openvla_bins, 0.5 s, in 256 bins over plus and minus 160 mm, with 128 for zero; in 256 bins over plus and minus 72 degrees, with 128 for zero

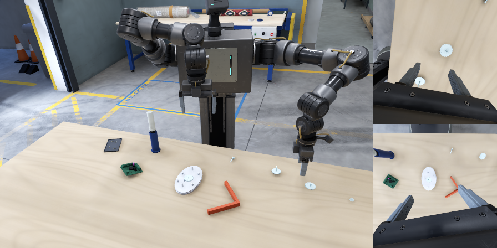R 48 -55 1101, 8 85 52, 99 1 -15, 110. L 475 175 1156, 8 85 52, -24 52 -82, 70. Base. Camera 865, -7 -85 -52

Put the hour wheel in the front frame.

128 128 128 128 128 128 255 133 160 126 129 132 131 162 128 128 128
